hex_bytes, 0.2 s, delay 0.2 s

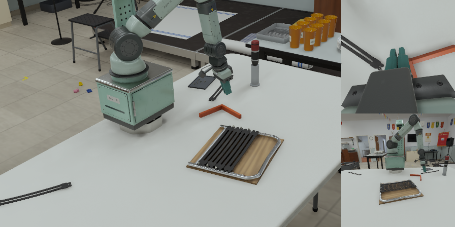R 185 937 1922, 23 97 11, 40 1 -92, 6. Camera 1006, -4 47 88, 100 8 0

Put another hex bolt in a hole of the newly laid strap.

79AA3E7F27AD72EA5BEF4
